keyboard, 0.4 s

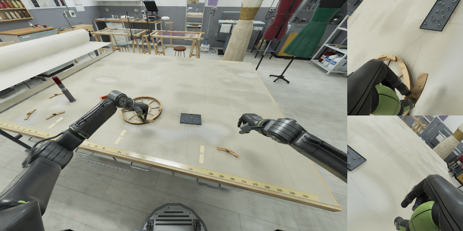R 337 462 366, 1 98 21, 5 -21 98, 10, tips 15 29 124, 15 64 125, 7 44 74, -10 40 66, -21 39 59. L -178 511 483, -2 100 -4, -58 -4 -81, 0, tips 15 -35 125, 16 -53 126, 6 -45 66, -10 -42 59, -22 -41 54. Base. Head 0 45. Camera 1364, 0 71 70, 100 0 0

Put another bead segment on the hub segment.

R> x1 L> a66 f12 w27 e1
